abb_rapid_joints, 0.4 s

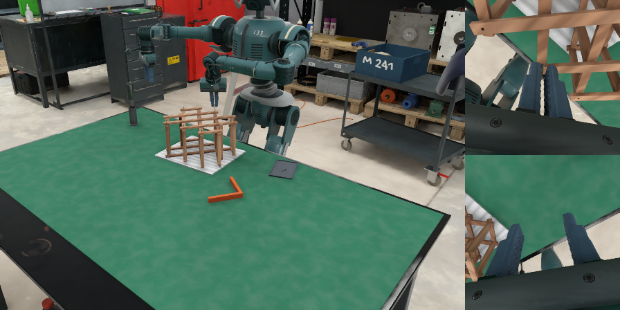R joints 87 66 -79 104 91 -98 58, 441 -339 280, 1 0 -100, -35 -94 0, 46. L joints 82 26 -84 102 97 -89 -67, 385 31 224, -21 -14 -97, 60 -80 -1, 6. Torso joints 434. Base. Camera 1646 1191 821, -69 -58 -44, -64 76 1
T_ROB_R: MoveAbsJ [87.1,66.3,-79.4,104.1,90.6,-98.0,58.2], vmax, fine, tool0;
T_ROB_R: g_MoveTo 45.8;
T_ROB_L: MoveAbsJ [81.6,25.7,-84.3,101.9,96.8,-88.6,-67.4], vmax, fine, tool0;
T_ROB_L: g_MoveTo 6.0;
Set_torso [434.1];
Set_base [0.0,0.0,0.0];

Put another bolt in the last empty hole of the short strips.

T_ROB_R: MoveAbsJ [87.0,66.3,-79.4,104.1,90.5,-97.9,58.2], vmax, fine, tool0;
T_ROB_L: MoveAbsJ [76.8,15.3,-81.8,89.0,101.4,-83.0,-64.7], vmax, fine, tool0;
T_ROB_L: g_MoveTo 0.5;
Set_base [0.0,0.2,0.0];
